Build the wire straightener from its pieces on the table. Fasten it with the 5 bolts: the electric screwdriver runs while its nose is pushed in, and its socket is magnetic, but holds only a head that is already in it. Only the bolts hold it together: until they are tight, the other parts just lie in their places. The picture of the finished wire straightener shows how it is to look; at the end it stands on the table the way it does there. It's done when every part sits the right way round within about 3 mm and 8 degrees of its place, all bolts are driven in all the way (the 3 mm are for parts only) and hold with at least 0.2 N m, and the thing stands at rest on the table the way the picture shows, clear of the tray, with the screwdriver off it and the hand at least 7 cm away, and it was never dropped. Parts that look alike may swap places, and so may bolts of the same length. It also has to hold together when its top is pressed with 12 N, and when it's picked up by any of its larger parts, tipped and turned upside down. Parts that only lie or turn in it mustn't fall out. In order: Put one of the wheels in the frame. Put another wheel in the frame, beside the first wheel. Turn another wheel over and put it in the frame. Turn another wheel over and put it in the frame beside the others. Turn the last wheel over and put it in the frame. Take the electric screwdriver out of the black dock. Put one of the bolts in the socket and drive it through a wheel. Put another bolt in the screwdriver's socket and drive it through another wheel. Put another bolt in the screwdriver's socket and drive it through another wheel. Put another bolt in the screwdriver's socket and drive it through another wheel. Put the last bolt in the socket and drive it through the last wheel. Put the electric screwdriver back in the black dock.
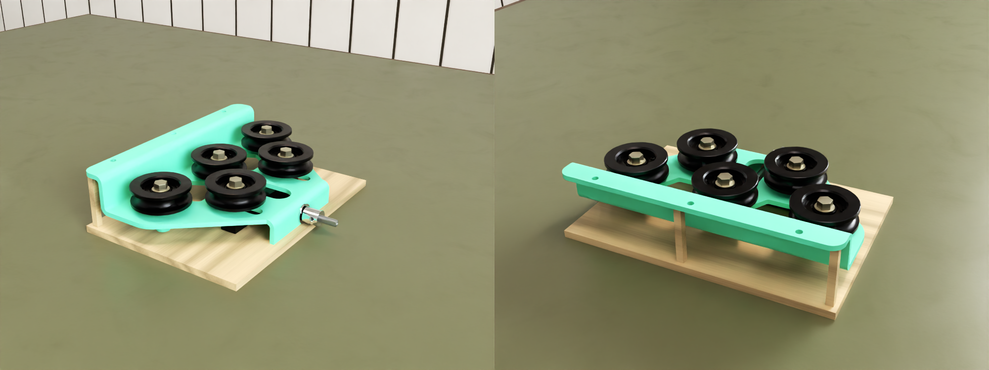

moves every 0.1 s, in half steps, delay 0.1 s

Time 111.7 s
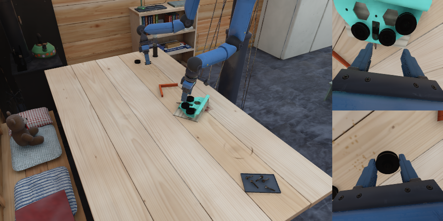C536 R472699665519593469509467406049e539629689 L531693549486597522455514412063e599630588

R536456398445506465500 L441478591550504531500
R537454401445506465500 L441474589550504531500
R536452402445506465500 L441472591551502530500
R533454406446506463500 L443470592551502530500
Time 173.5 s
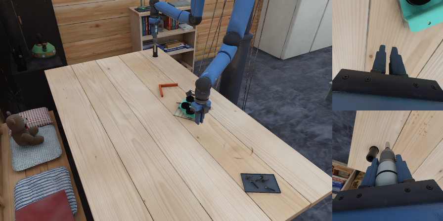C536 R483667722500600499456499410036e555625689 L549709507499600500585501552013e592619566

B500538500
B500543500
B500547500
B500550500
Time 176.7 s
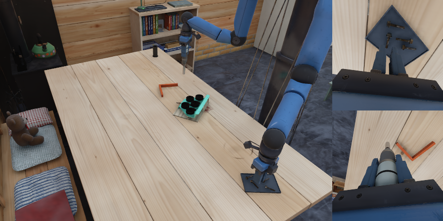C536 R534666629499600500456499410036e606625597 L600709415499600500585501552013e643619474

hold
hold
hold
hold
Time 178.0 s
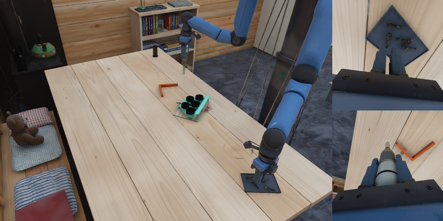C536 R534666629499600500456500410036e606625597 L600709415499600500585501552013e643619474

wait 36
L500502500
L499508502
L497516503
L496522505500502500500
L494524504
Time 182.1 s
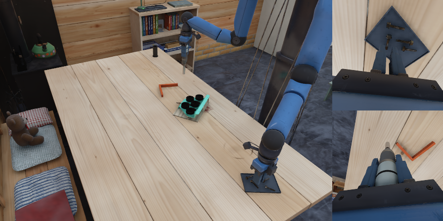C536 R534666629499600500456499410036e606625597 L600711415499600500585501552013e643618474

L496524505
L499520504
L499516502
L500514500
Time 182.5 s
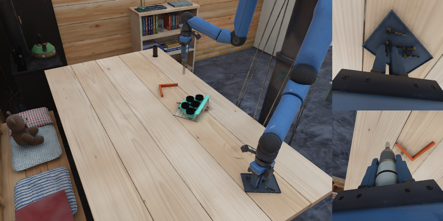C536 R534666629499600500456500410036e606625597 L599717416499600500586500551013e640617471

L500510500
L501504498
L501502498
hold
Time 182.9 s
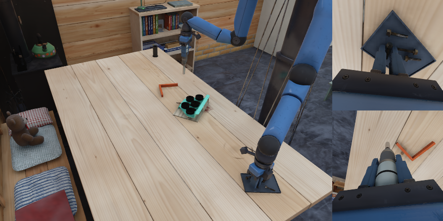C536 R534666629499600500456500410036e606625597 L599719416499600500586500551013e639616469

hold
L502498501500500500487
L502500501
hold
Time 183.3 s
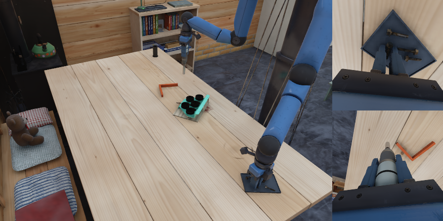C536 R534666629499600500456500410036e606625597 L599719416499600500586501552013e639616469

hold
hold
hold
hold
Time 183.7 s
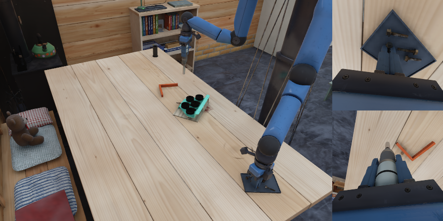C536 R534666629499600500456500410036e606625597 L599719416499600500586500552004e639616469

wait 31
R501496498 L500498500
R495498485497498501500 L500488500
R488500468495498502500 L500476500
R480500446492496505500 L500462504
R470500425489492507500 L500452513504500501500
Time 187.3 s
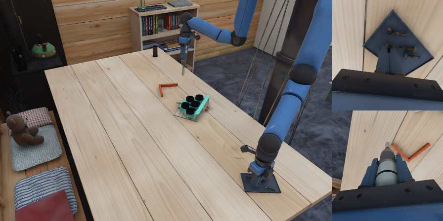C536 R532667624498600497457496410036e606625596 L599715416499600500586501552004e640617471

R469498410485492507500 L494452532509502505500
R471496400483492506500 L486458555516502508500
R477494395482492504500 L482470572520502510500
R484494394480492503500 L479480580521502512500
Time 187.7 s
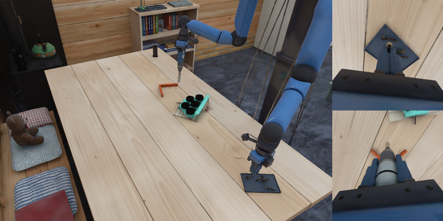C536 R526667603494599486464485408036e606625596 L597705425495600508586501551004e646621479

R493494393480492503500 L478486583523500513500
R501496394480492501500 L479486584523500513500
R509494397479492499500 L481484585523502513500
R515492397480492497500 L481484585523502513500
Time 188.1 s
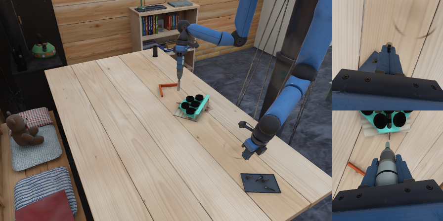C536 R525666579495596471469471409036e607625595 L592702443485596524586501550004e650623486

R521492397481492495500 L479484584523502513500
R527492397479494492500 L478484583525502513500
R533490399480494490500 L478486582523500513500
R538486403480492490500 L482488583523500513500
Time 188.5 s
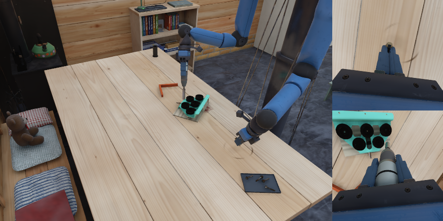C536 R530665556501591457472460413036e607625594 L587698462477589540587501549004e654624492

R544482403481492489500 L484488573521502512500
R551482404481492487500 L486490561516502508500
R557482408482492485500 L490492543512500507500
R563482417483492483500 L494494528509500505500
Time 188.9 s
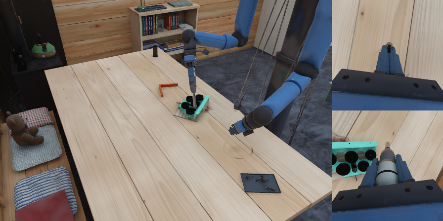C536 R541662535512583446473451417036e608625594 L583696477471581552588500548004e657625496

R570482421485492482500 L497496514
R575480423485492482500
R573482431487492482500
R565490441489492483500
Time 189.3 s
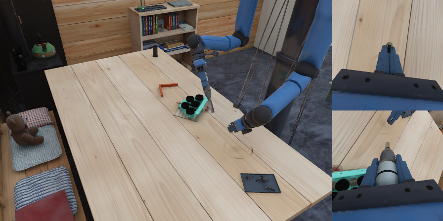C536 R557659517527575439471446421036e609625594 L582695480470579554588501548004e658625497

R549510448493494489500
R531526456
R517526470
R508516484
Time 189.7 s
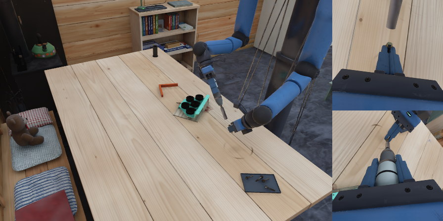C536 R566663507534571438471446421036e608625593 L582695479470579554588501548004e658625497

R505508491498500499500
R504504495
hold
hold
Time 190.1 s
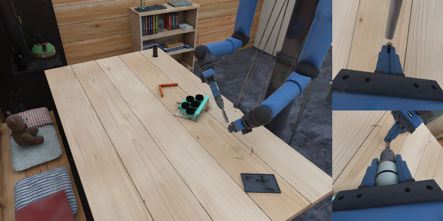C536 R567665505534571438470445422036e608625593 L582695479470579554588501548004e658625497

hold
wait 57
R500500500
R503504499
R503504499
